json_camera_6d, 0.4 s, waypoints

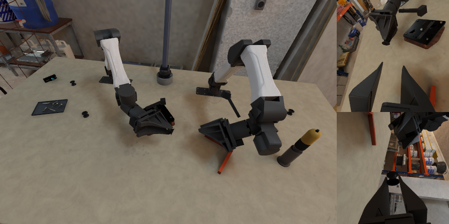R 1 64 607, 72 58 -38, 26 -74 -63, 26. L 124 58 595, -87 33 36, 32 -16 93, 46. Camera 618, 1 -69 -73
{"right": {"position": [0.001, 0.064, 0.607], "rotation": [0.639, -0.356, 0.681, 0.257, -0.736, -0.626], "gripper": 0.026}, "left": {"position": [0.124, 0.058, 0.595], "rotation": [-0.363, -0.931, -0.032, 0.322, -0.158, 0.933], "gripper": 0.046}}

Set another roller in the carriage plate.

{"right": {"position": [-0.003, 0.079, 0.628], "rotation": [0.425, -0.165, 0.890, 0.661, -0.615, -0.430], "gripper": 0.017}, "left": {"position": [0.268, 0.049, 0.634], "rotation": [-0.674, -0.706, 0.219, 0.400, -0.098, 0.911], "gripper": 0.046}}
